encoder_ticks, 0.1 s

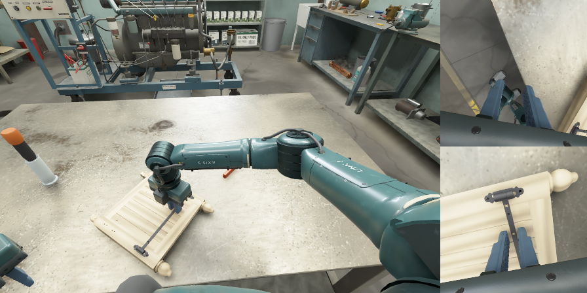R joints 67 13 -88 78 -111 82 116, 473 -18 42, 0 0 -100, -77 -64 0, 15. L joints 93 72 -115 122 -100 71 91, 352 310 106, -1 -1 -100, 64 -77 0, 30. Torso joints 403. Base. Head -20 41. Camera 108 -29 579, 71 -26 -66, -34 -94 0
2814,2196,1042,2930,782,2980,3363,15,3106,2871,744,3433,905,2859,3081,30,403,0,0,2048,1820,2515

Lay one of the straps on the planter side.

2813,2197,1041,2931,783,2981,3364,22,3106,2871,744,3433,906,2860,3081,30,402,0,0,2048,1820,2515
